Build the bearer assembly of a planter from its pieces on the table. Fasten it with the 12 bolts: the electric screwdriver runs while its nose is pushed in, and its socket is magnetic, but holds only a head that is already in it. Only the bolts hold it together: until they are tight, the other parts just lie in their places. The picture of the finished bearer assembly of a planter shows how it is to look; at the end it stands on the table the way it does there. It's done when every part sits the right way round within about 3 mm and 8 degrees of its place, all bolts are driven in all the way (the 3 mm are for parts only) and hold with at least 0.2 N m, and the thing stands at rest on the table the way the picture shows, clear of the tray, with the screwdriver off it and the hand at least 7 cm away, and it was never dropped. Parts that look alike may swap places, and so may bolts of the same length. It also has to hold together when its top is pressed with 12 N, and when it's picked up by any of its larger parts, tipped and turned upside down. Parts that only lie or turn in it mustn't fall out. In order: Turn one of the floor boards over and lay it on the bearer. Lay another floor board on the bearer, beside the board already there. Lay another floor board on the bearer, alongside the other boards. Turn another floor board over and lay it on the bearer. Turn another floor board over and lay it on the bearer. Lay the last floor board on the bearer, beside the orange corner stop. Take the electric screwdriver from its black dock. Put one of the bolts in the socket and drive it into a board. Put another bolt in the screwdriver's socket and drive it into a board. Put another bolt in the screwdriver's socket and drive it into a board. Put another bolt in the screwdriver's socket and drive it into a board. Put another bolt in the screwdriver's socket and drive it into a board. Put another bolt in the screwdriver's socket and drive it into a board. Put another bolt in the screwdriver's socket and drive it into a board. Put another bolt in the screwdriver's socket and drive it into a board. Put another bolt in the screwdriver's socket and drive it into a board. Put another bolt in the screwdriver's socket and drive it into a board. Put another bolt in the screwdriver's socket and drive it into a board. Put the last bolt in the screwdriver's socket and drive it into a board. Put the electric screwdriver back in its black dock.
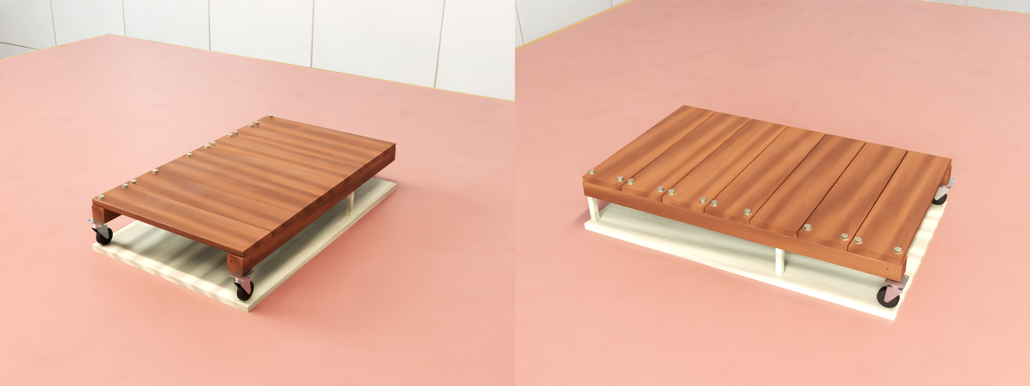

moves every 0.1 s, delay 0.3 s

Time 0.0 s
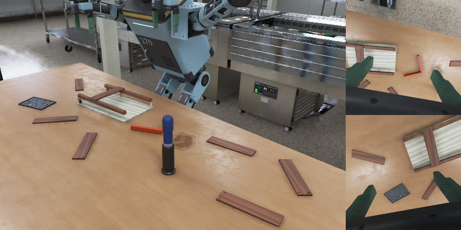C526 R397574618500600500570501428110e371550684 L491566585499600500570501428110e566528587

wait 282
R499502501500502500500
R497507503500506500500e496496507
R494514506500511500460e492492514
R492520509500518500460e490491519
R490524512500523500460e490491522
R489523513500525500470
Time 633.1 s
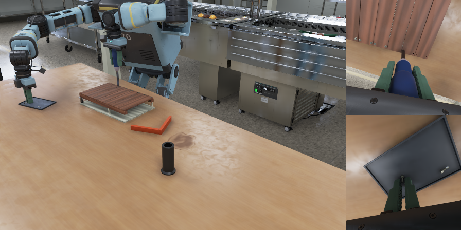C526 R327652594500600500573500432008e324577669 L431613614500600501420500560034e503547585

R500502500
R500503500
hold
R500501499
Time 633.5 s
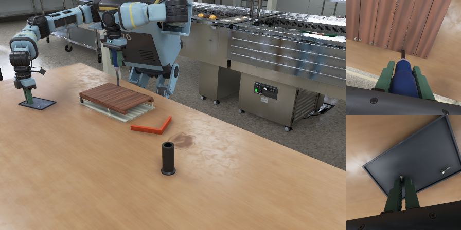C526 R327653594500600500573500432008e324578669 L431613614500600500420500560034e502547585

hold
hold
R500500500
hold
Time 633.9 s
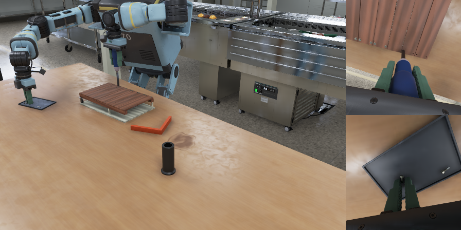C526 R327653594500600500573500432008e325578668 L431613614500600500420500560034e502547585

hold
R500501499500500500497
hold
L501505499
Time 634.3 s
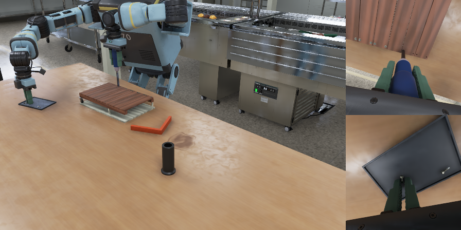C526 R328653594500600500573500432008e324578669 L431613614500600500420500560034e502547585

R500500500500500500497 L501506499
hold
hold
R500501499500500500504
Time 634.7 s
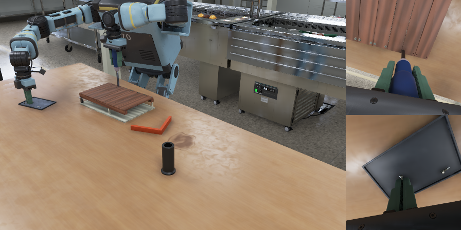C526 R327653594499600500573500432002e325578668 L431613614500600500420500560034e502547585

hold
hold
R500498500
R499495500
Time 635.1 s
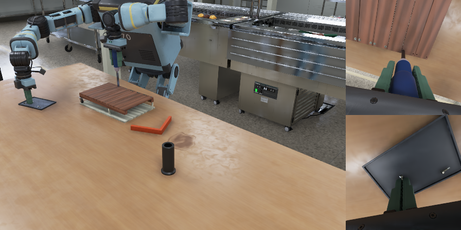C526 R328653594499600500573500432002e325578668 L431613614500600501420500560034e502547585

R499489500
R501483500
R501480500
R500480500
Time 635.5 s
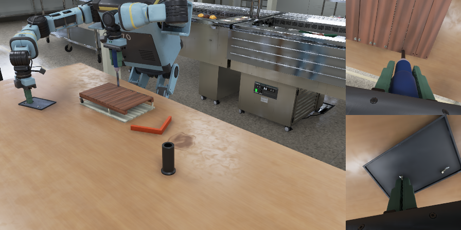C526 R327652594499600500573501432002e324577669 L431613614500600501420500560034e502547585

R500484499
hold
hold
hold
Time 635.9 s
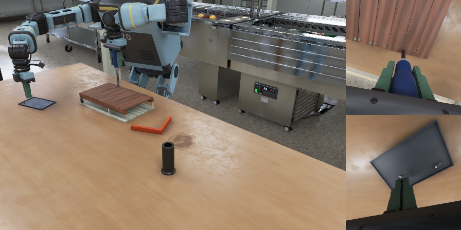C526 R328644594499600500573500432002e323573670 L431613614500600501420500560034e502547585

hold
hold
hold
hold
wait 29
